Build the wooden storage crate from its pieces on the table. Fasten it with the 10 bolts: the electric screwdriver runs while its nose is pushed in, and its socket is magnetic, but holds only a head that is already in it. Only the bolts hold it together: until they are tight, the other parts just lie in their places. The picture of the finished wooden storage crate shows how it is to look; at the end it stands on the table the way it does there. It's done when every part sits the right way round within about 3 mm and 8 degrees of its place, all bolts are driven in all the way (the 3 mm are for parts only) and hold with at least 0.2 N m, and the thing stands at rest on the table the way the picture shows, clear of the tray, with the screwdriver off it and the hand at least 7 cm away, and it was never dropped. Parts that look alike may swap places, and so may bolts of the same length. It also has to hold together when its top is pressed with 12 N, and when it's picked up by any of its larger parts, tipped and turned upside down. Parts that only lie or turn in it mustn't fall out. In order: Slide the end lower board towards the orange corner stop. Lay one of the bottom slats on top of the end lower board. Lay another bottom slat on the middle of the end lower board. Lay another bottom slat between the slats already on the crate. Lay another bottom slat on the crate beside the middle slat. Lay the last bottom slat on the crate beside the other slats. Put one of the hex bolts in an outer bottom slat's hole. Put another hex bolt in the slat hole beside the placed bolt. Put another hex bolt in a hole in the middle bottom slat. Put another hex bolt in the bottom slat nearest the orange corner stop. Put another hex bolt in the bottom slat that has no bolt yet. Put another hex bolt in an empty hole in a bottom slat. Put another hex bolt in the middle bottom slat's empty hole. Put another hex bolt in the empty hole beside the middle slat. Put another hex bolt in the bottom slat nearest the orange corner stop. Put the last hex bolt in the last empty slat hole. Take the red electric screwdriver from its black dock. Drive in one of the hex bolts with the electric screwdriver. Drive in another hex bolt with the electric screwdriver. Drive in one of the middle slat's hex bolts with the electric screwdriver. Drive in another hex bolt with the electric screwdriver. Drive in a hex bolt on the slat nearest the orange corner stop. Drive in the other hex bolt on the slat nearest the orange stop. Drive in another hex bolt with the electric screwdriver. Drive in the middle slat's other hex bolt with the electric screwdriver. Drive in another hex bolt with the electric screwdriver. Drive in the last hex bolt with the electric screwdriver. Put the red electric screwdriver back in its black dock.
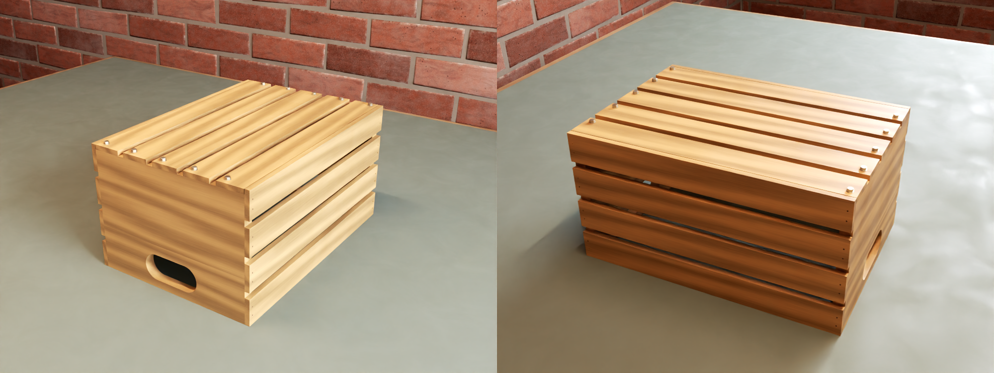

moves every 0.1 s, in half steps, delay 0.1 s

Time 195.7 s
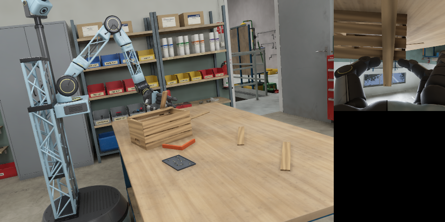C512 R479580682547545424585499552041t500466658i530625657m500531660r470622659e416438724

hold
hold
hold
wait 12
R502504494
R506510487502500504500
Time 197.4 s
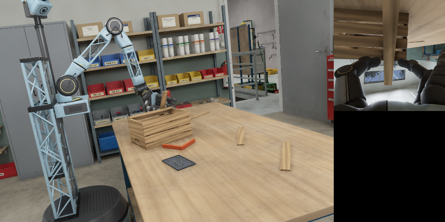C512 R479581682547544423585500552041t500466658i530625657m500531660r470622659e417439725

R509514484503500505500
R509512484505500504500
R507510488
R506506490503500503500
R504504493
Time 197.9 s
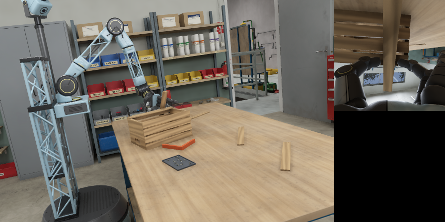C512 R481584678545547424585501552041t500466658i530625657m500531660r470622659e419440722

hold
hold
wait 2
Rt500503500m500498500r500502498
Rt500506500m500495500
hold
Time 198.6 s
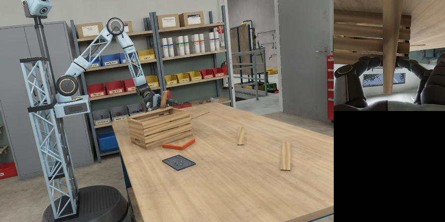C512 R481584677545548425585501552040t500467658i530625657m500530660r470622660e419440722

Rt500505500m500495500r500503497
Rm500495500
Rt500503500m500495500
Rm500495500
Rt500503499m500495500
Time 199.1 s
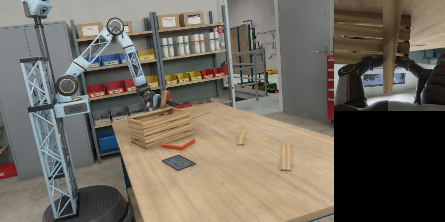C512 R481584677545548425585501552026t500473659i530625657m500523660r470621660e419440722

Rt500501499i500499501m500497499
Rt500504497i500494505m500492496r500500499
Rt500507495i500493506m500487493r500496503
Rt500508495i500492506m500486492r500493505
Rt500510496i500492506m500485493r500494504
Ri500492506r500497502
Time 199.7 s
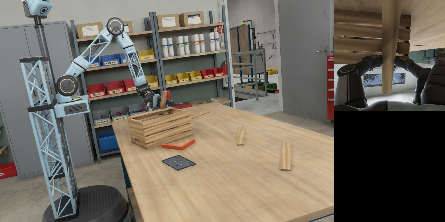C512 R481584677545548425585501552025t500473658i530617663m500522660r470611668e419440722

Rt500510495i500492505r500499500
Ri500492505
Ri500492505
Ri500492505r500504497
Ri500492505
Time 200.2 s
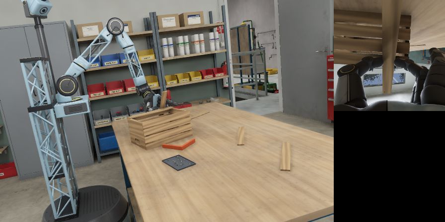C512 R481584677545548425585501552025t500473658i530605671m500522660r470603674e419440722

Ri500492504
Ri500494503
R496488505504500498500
R491470511510504498500i500497501
R487452510519510493500
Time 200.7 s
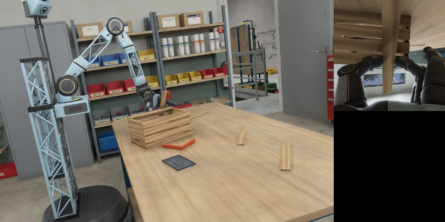C512 R481583678545549426586500552025t500473658i530596676m500522660r470602674e416436720

R486440504530516489500
R485440490540522487500
R487444476544528485500
R491456464546532486500
R495464456546534489500r500506496
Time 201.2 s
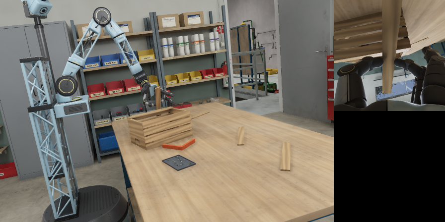C512 R477569676539566436592476531025t500473658i530594676m500522660r470602674e398418705

R497470451545534490500
R498476446543536492500
R500484448540538492500
R502488447538538495500
R501494449535536498500
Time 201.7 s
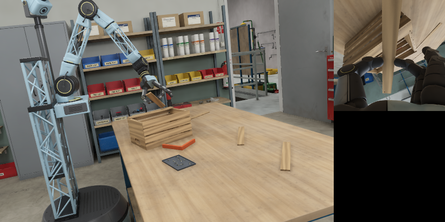C512 R476563663527585455593464487025t500473658i530594676m500522660r470603674e388411689

R503496450533534499500
R501500452531534500500
R503504450530536502500
R504506449531538503500
R504512446532540506500e514520421
